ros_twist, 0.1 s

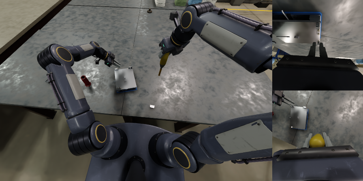R 478 -92 340, 35 20 -91, 48 -88 0, 34. L 619 210 92, 13 -64 -76, 98 20 0, 12. Base. Camera 41 8 692, 51 5 -86, 11 -99 0

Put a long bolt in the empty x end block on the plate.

right_twist: {linear: {x: 0.000, y: 0.000, z: 0.000}, angular: {x: 0.00, y: 0.00, z: 0.00}}
right_gripper: {position: 0.000}
left_twist: {linear: {x: -0.067, y: 0.205, z: -0.001}, angular: {x: 0.48, y: 0.04, z: -0.22}}
left_gripper: {position: 0.012}
cmd_vel: {linear: {x: 0.000, y: 0.000}, angular: {z: 0.00}}
